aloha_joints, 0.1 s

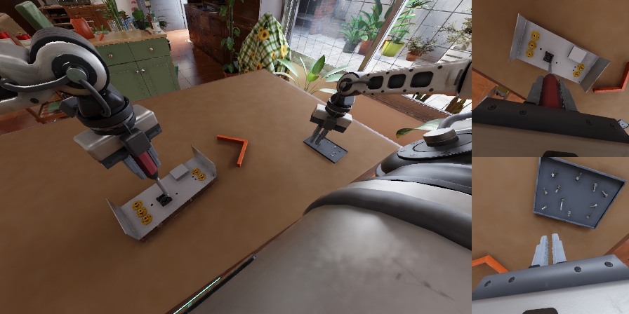R joints 36 100 -62 95 -74 63 50, 302 -529 64, 3 15 -99, -86 -51 -11, 9. L joints 100 18 -93 102 -81 88 109, 383 9 197, 0 0 -100, 41 -91 0, 28. Torso joints 368. Base. Head -33 50. Camera 105 -42 477, 54 -35 -77, -55 -84 0
[1.743, 0.308, -1.617, 1.788, -1.411, 1.544, 1.895, 0.26, 0.636, 1.745, -1.090, 1.652, -1.288, 1.098, 0.874, 0.08, 0.368, 0.000, 0.000, 0.000, -0.577, 0.871]

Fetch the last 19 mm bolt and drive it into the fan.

[1.745, 0.308, -1.616, 1.788, -1.409, 1.546, 1.895, 0.00, 0.600, 1.706, -1.063, 1.572, -1.415, 1.114, 1.105, 0.09, 0.368, 0.000, 0.000, 0.000, -0.575, 0.870]
